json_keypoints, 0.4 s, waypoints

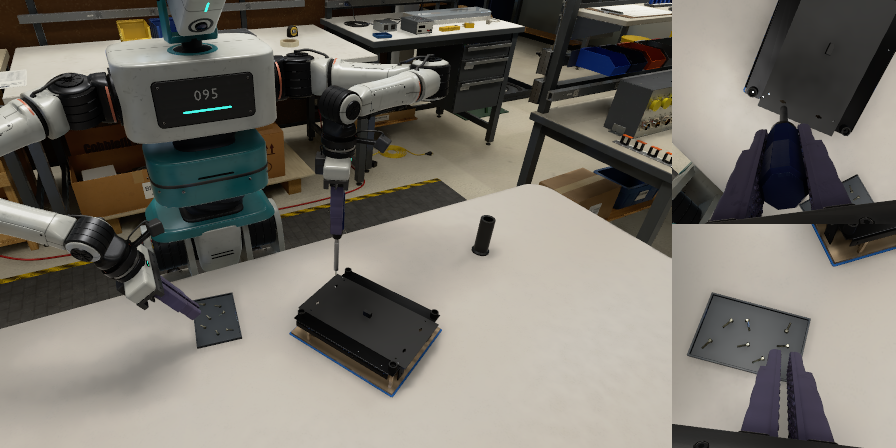R 352 -125 92, 1 52 -85, 100 0 1, 8. L 368 197 230, 1 0 -100, 86 -50 1, 29. Base. Camera 1091 -165 782, -74 37 -57, 43 90 2
{"right": {"points": [350.9, -187.7, 193.8, 338.4, -124.8, 91.4, 365.9, -124.9, 91.7]}, "left": {"points": [367.5, 197.2, 349.7, 389.1, 184.6, 229.9, 347.1, 209.1, 229.6]}, "base": [0.0, 0.0, 0.000]}

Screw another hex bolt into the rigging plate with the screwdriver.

{"right": {"points": [335.7, -152.6, 188.3, 315.8, -119.6, 73.7, 343.9, -114.5, 73.9]}, "left": {"points": [359.7, 227.2, 326.1, 368.2, 222.7, 206.1, 350.9, 232.7, 206.2]}}
